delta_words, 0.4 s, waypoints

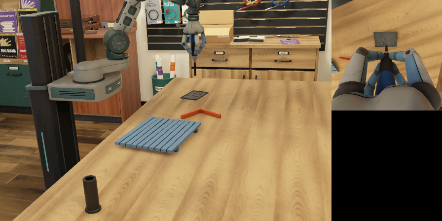R 133 392 2103, 1 100 0, 98 -1 19, 25, tips 0 -23 155, 21 0 156, 0 21 156, -23 0 156. Base. Camera 1400, -2 32 95, 100 5 0

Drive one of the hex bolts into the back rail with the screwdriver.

R left 1 away 5 cw 14 close 15t500521489i468496479m497471482r536496475 B500500500
